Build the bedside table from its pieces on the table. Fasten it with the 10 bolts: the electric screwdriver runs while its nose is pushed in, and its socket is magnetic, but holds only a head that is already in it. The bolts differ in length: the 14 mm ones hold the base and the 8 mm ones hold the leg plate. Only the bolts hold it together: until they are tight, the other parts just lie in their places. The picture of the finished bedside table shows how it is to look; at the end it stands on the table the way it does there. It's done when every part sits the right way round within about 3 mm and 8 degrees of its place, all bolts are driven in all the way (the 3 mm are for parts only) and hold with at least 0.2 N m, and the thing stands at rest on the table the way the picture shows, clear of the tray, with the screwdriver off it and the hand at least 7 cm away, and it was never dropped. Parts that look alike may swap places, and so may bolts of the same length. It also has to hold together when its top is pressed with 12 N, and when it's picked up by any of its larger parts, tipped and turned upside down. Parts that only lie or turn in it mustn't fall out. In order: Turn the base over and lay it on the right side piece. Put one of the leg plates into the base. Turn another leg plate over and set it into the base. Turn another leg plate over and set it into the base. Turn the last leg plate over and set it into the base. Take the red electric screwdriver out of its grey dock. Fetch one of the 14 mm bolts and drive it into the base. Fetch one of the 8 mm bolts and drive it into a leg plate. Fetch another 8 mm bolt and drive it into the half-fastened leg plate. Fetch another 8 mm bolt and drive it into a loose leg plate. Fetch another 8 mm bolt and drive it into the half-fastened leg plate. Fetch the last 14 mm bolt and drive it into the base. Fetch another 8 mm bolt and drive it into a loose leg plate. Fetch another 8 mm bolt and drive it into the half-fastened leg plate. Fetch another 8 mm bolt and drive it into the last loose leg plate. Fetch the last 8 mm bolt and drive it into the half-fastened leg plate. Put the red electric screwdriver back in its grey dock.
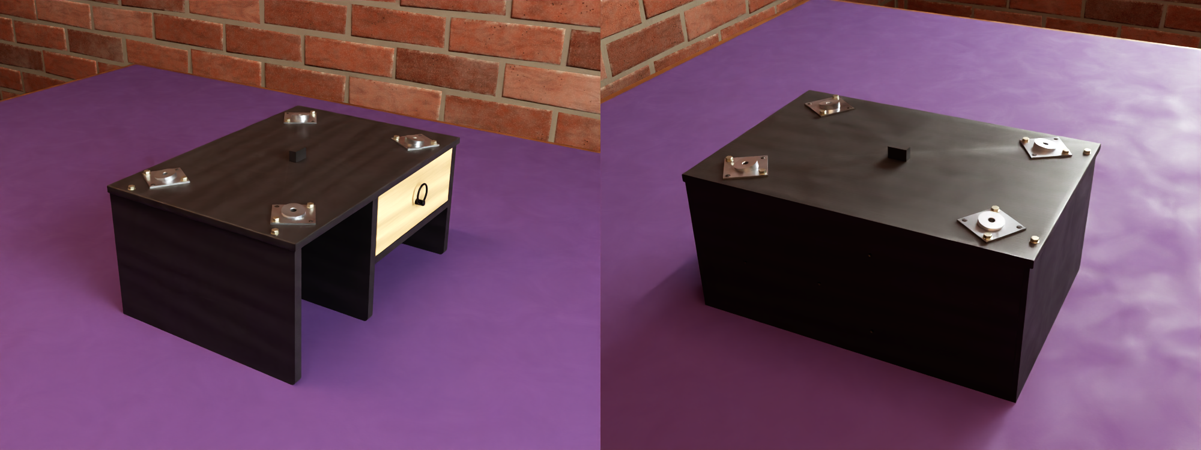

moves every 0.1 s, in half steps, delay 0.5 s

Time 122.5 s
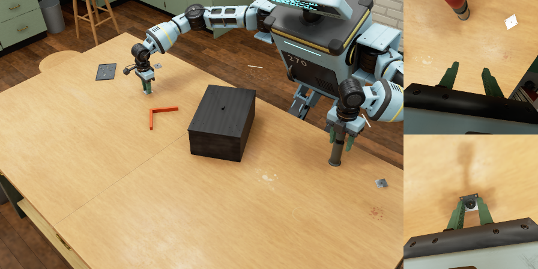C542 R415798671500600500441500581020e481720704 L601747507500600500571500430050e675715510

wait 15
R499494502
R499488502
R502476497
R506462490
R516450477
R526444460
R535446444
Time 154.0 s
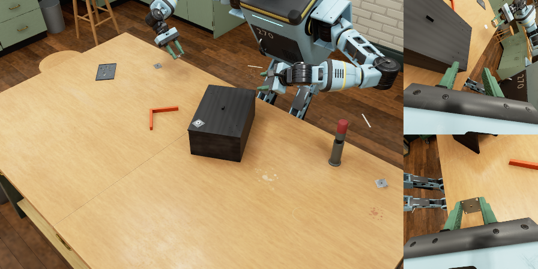C542 R462762687553567447424508435036e464715786 L543742600439548563522434572050e653721573

R572478422479498485500 L477496523544488484500
R569482422479498485500 L474502524530492488500
R569480422480500486500 L478502522517496494500
R571478423480500486500e481524433 L485502517
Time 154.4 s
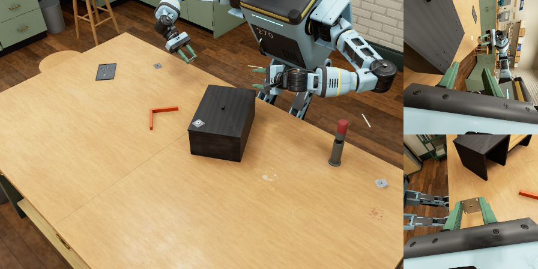C542 R477758670560553440426507433036e459717778 L537741607433529568498407538050e651726573

R574474423479500485500 L493502508
R572472422479500485500
R569474422480500486500
R567476421480500486500 L500500500
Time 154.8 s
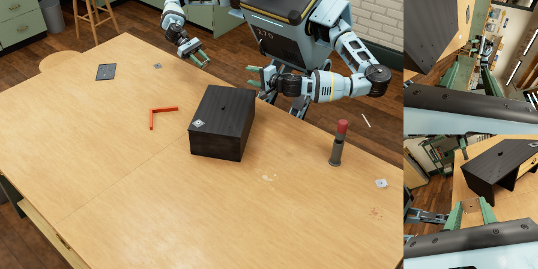C542 R493753653566536434428505431036e454722765 L532740612430518570488402513050e647729572

R563476426480500486500
R557476431482500487500
R546482446485500491500
R533488464490502494500
